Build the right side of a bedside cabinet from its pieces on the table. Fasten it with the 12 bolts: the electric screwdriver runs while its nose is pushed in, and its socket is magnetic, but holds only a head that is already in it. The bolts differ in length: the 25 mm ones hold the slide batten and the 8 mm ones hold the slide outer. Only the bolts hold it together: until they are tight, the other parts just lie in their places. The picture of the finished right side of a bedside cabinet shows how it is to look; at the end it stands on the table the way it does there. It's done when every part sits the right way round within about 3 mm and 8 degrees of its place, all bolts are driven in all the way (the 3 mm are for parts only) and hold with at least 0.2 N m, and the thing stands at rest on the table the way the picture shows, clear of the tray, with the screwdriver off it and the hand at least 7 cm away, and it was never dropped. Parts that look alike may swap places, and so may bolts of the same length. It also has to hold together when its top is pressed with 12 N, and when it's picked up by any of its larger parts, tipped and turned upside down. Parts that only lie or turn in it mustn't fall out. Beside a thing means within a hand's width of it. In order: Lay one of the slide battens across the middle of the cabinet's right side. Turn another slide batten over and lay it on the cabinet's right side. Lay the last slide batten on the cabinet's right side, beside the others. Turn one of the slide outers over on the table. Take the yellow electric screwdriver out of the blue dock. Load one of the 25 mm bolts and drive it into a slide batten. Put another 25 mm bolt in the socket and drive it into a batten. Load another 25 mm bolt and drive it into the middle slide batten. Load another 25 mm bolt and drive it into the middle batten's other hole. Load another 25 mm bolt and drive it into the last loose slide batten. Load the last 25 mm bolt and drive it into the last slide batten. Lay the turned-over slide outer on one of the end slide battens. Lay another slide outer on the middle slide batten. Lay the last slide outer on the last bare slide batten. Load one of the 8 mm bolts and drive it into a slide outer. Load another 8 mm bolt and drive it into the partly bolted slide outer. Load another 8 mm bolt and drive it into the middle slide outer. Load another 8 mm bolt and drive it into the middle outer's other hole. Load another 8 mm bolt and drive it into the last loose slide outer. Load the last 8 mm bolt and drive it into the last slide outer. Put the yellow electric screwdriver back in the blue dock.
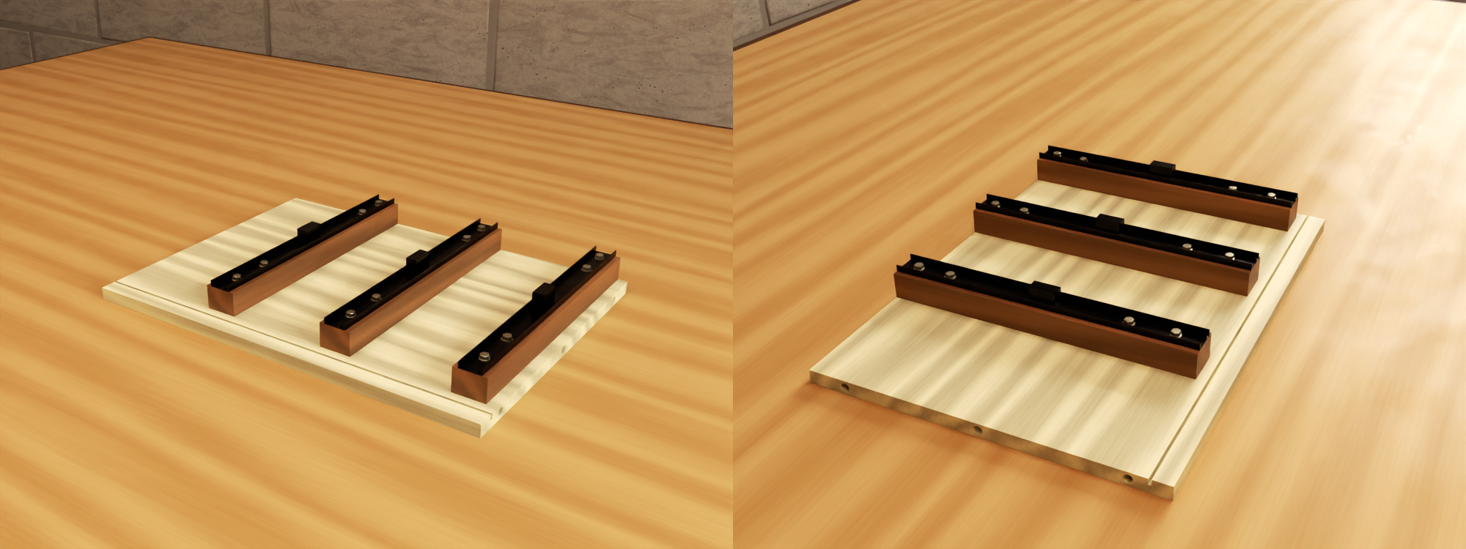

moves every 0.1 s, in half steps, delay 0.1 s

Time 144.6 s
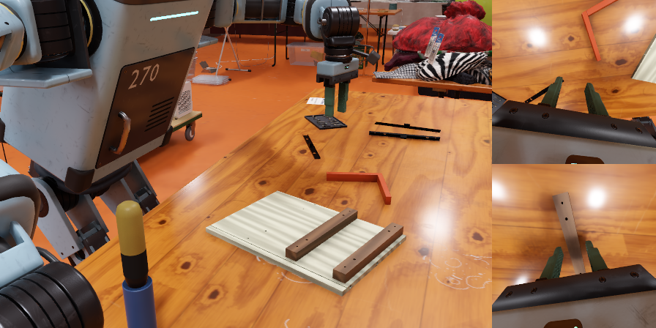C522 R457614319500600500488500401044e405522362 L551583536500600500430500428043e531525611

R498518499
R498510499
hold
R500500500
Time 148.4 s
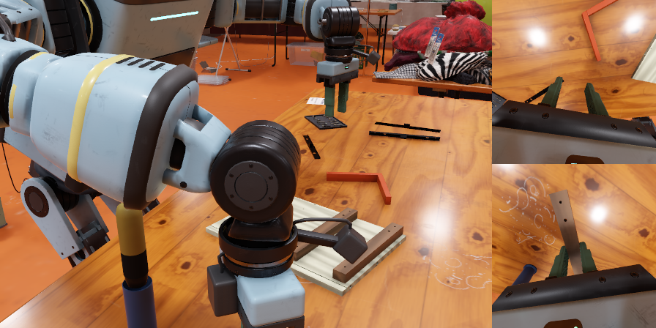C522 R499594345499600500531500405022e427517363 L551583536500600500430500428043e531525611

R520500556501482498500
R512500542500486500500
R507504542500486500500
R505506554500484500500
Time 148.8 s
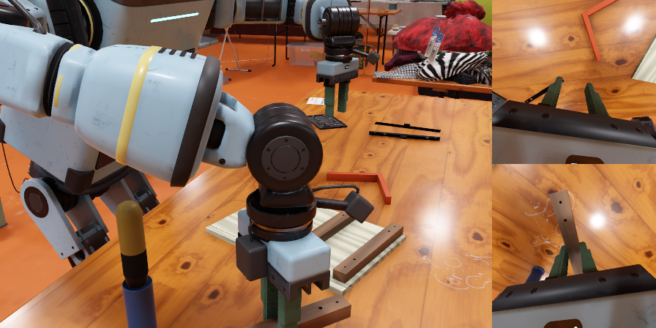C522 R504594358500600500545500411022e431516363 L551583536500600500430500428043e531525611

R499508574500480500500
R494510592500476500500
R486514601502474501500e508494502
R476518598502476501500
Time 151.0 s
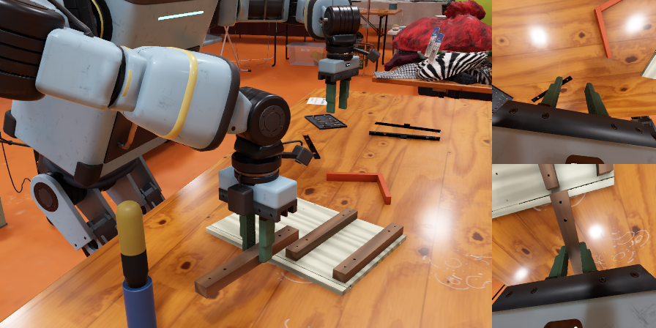C522 R499601408500600500573500432022e437516375 L554583547500600500430500428043e534525622

B495531500
B494533500
B494535500
B494537500
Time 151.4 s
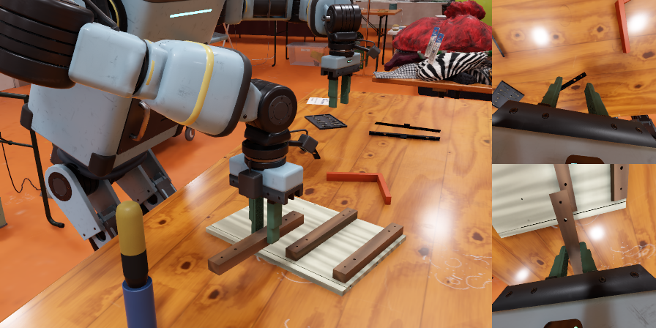C522 R503601420500600500574500432022e439516385 L557583559500600500430500428043e537525632

B494538500
B494538500
B493537499
B493536499
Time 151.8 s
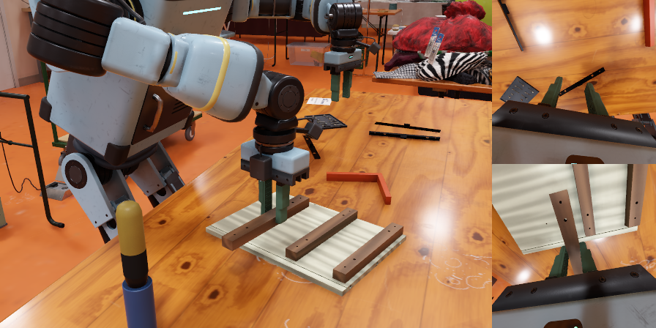C522 R507601436500600500573500432022e444516401 L562583576500600500430500428043e541525648

B494536500
B495534500
B495532500
B495529500
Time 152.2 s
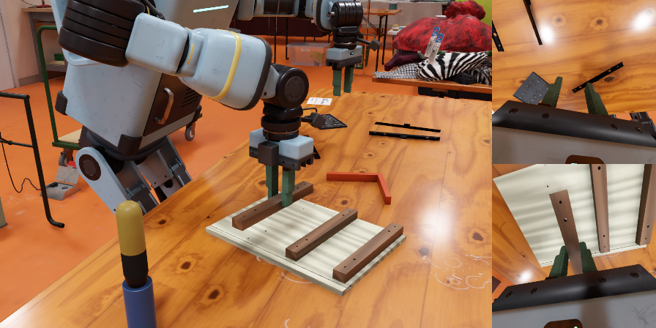C522 R511600451500600500573500432022e448516416 L566583590500600500430500428043e545525663

B495526500
B496523500
B497519500
B498515500
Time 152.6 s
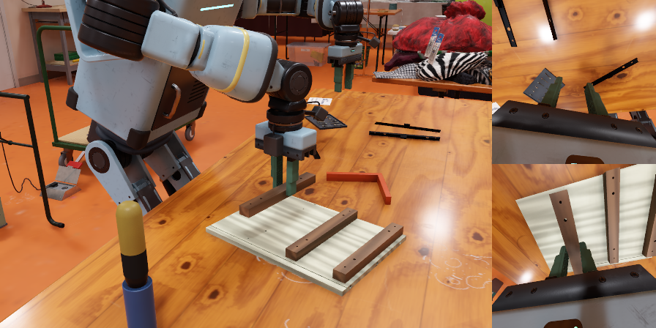C522 R514600463500600500573500432022e451516430 L569583602500600500430500428043e549525677

B498511500
B499507500
hold
hold
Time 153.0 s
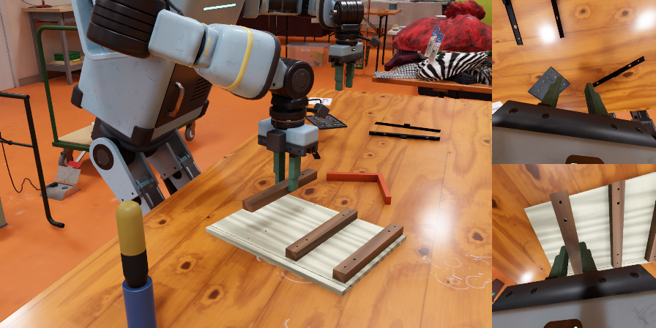C522 R515600466500600500573500432022e452516433 L570583605500600500430500428043e550525680

hold
hold
hold
hold
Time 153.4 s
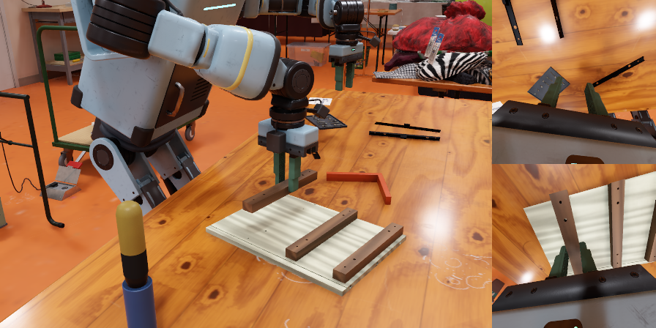C522 R515601466500600500573500432022e452516433 L570583605500600500430500428043e550525680

hold
hold
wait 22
R502512497
R504528493
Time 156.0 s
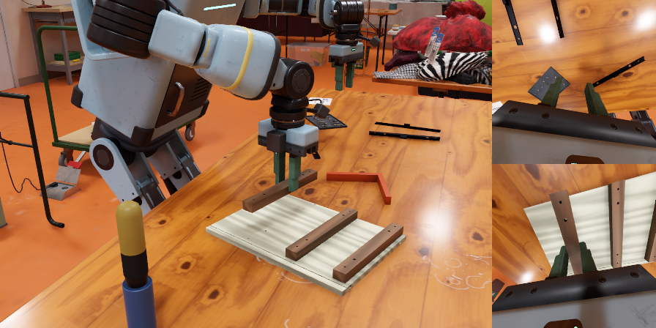C522 R515601466500600500573500432022e452516433 L570583605500600500430500428043e550525680

R501540494500498500500
R499546497
R498538499
R498526499
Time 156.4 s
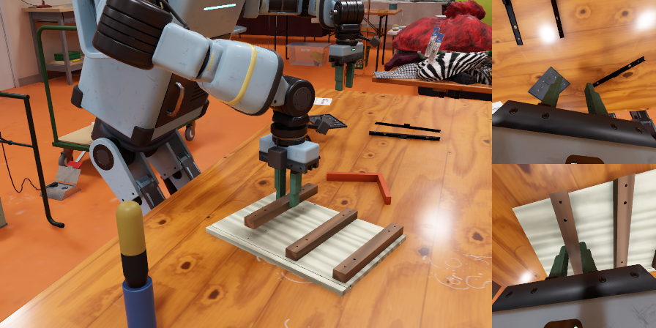C522 R515610465500600500574500433022e454520433 L570583605500600500430500428043e550525680

R500512500
hold
hold
R500500500
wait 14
R500506500
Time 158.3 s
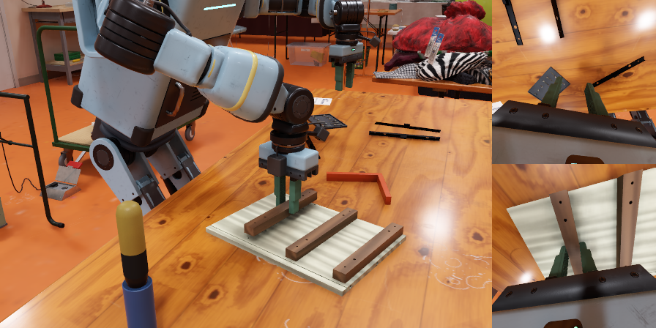C522 R515612465500600500574500433022e455522433 L570583605500600500430500428043e550525680

R502514501
R502516501
R500512500
R500508500
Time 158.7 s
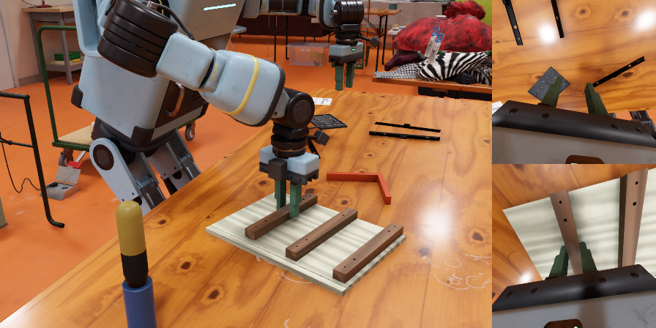C522 R516615465500600500574500433022e456523434 L570583605500600500430500428043e550525680

R500508500
R500508500
hold
hold
hold
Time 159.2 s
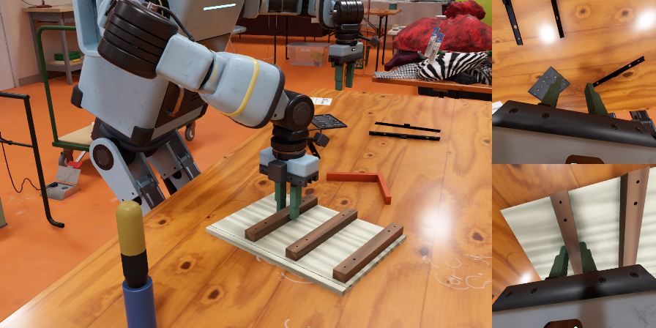C522 R516615465500600500574500432022e456523434 L570583605500600500430500428043e550525680

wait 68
R499506502500500500521 L501500498500500500504
L508506498500498500500
L518512497500494500500
R501492498 L532520494500490500500
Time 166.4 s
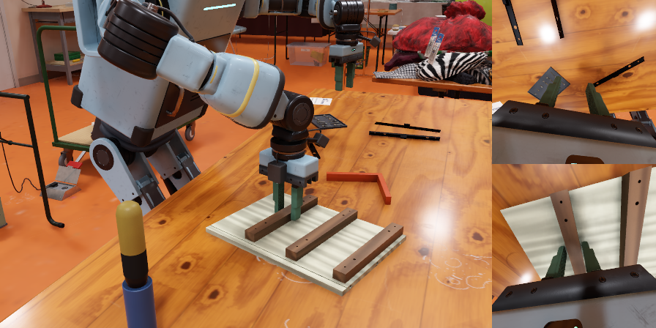C522 R516616465500600500574500433038e456524434 L570583605500600500431500428047e550525679

R501478498 L546530490500484500500
R499460497e490476497 L559540487500480500500
R497446498 L570546481500478500500
R491436499 L575548480500476500500
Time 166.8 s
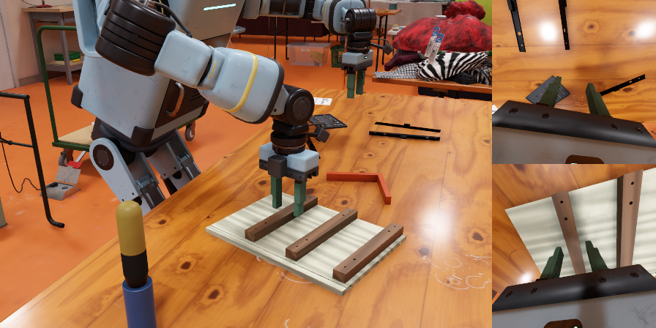C522 R516610465500600500574500432043e453519433 L582591602500600500441500419047e555529673

R485430498 L576548483501474498500
R475426499 L572544485499476497500
R467424501 L567544486498478499500
R468434502e461474495 L557538487498480499500
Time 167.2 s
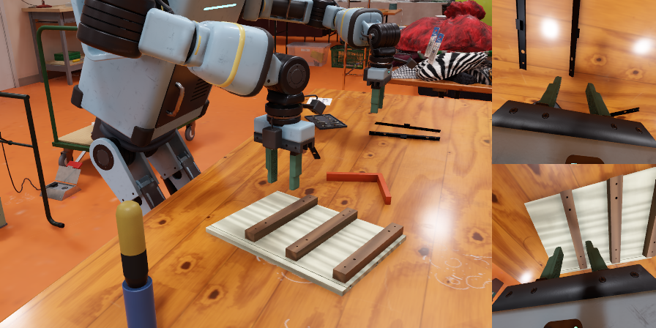C522 R511594465501600500574499432043e444514431 L598601599499600500456500410047e559534663

R477448500 L547530488501484498500e514508462
R483464497e479488499 L533520492501490498500
R492476498 L523508493499494497500
R493496500 L504512500
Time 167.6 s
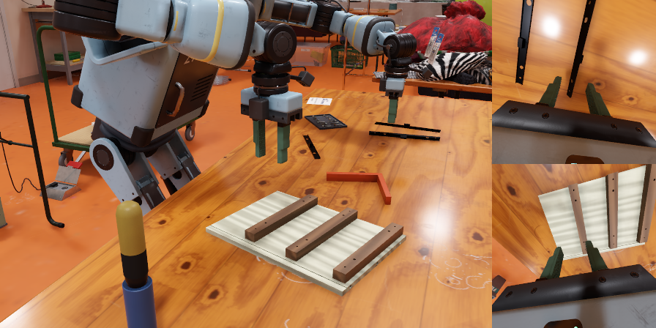C522 R507583465501600500574499433043e440510431 L607605596500600500466500406047e561535657

hold
hold
hold
hold
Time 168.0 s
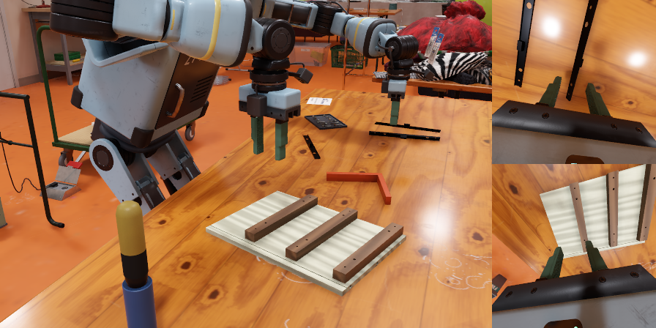C522 R506583465500600500574500432043e439511431 L607607596500600500467500406047e561536657

R500500500
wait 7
L500502500500500500486
L500514500
L502526501
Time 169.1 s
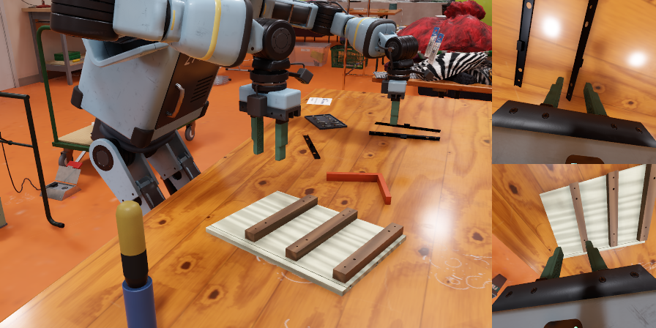C522 R506583465500600500574500432043e439511431 L607607596500600500467500406034e561536657

L502532501
L501530498
L500530500
L500528500
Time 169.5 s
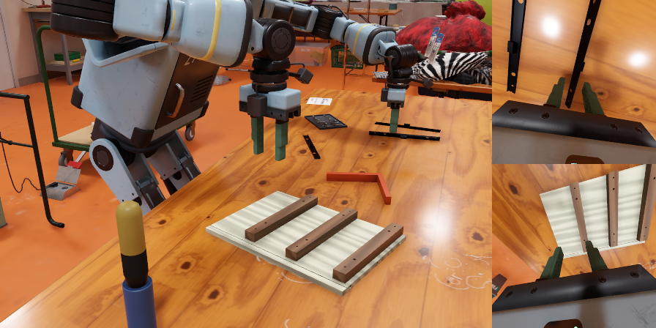C522 R506583465500600500574500432043e439511431 L608615596500600500466500406033e561540655

L500524500
L500518500
L500510500
hold
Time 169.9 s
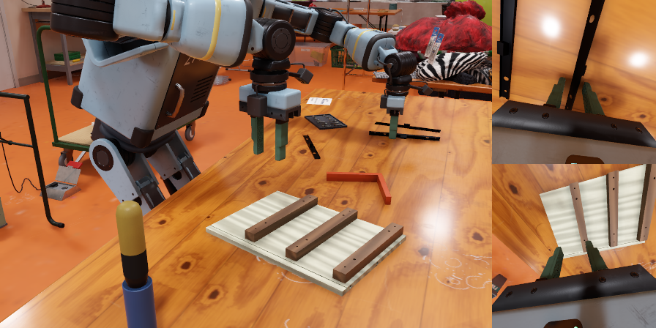C522 R506583465500600500574500432043e439511431 L608619597500600500467500406033e561541654

hold
L500500500500500500466
hold
hold
hold
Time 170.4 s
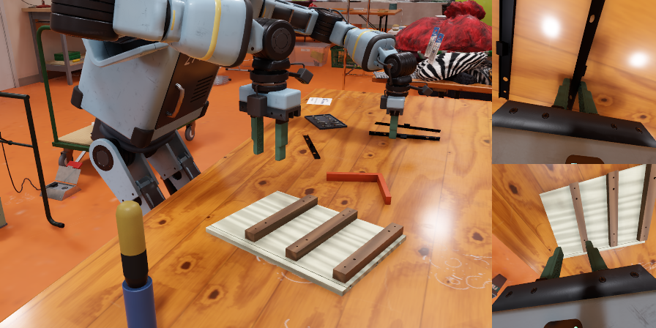C522 R506583465500600500574500432043e439511431 L608619596500600500467500406011e561541654

hold
hold
hold
hold
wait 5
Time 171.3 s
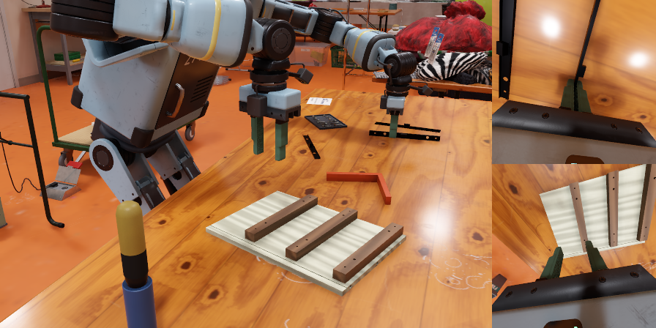C522 R506583465500600500574500432043e439511431 L608619597500600500467500406003e561541654

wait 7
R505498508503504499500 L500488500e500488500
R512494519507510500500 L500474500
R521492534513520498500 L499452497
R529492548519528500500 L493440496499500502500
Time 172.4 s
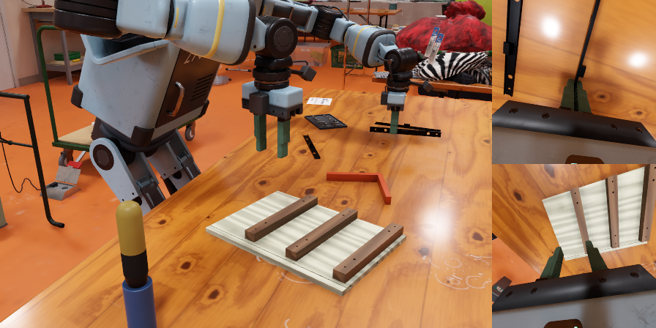C522 R508582467501600503570502429043e440509431 L608615597500600500467500406003e561539654

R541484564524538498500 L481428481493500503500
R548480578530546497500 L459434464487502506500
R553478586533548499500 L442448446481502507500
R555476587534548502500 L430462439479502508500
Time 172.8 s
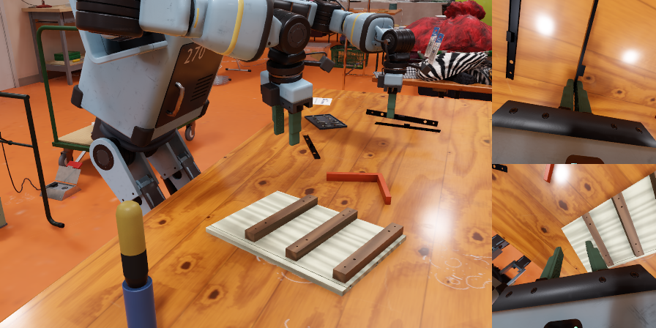C522 R517579482506597522546517413043e448510432 L601600591498600493466493406005e561535658

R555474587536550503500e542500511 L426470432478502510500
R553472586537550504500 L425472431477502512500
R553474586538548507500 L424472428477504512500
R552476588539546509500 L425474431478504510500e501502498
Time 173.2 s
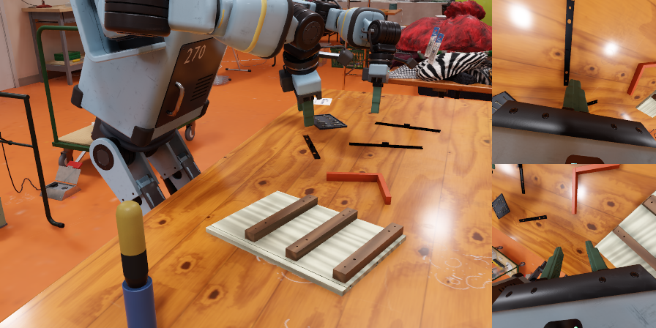C522 R529573501515589543511542410043e457510435 L585594576490597477466475410000e560535660

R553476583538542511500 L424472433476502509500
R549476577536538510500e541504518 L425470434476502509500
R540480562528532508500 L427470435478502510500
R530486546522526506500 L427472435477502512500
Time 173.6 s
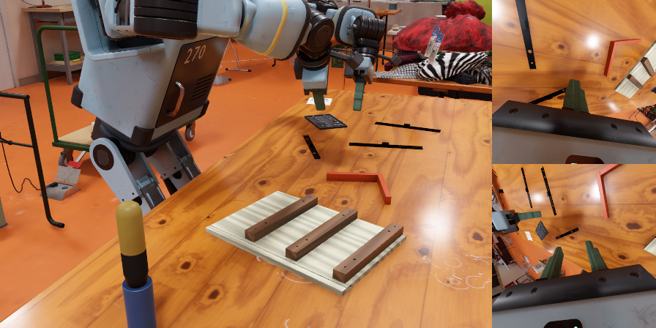C522 R541567520525575561479565427043e468512439 L567587560483590459466456417000e561536658

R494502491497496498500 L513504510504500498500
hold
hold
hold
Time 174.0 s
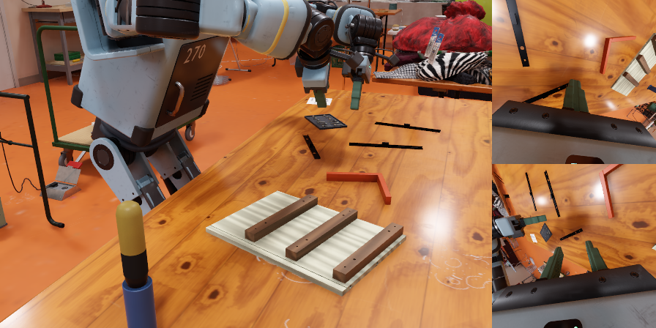C522 R540567519525576560481564426043e467512439 L568587561484590460466457416000e560536658

hold
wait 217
R498500496499500502519 L500496500500500500540
R491500483497498501500 L499484502500500500540
R482500468497498501500 L499472509503502499540
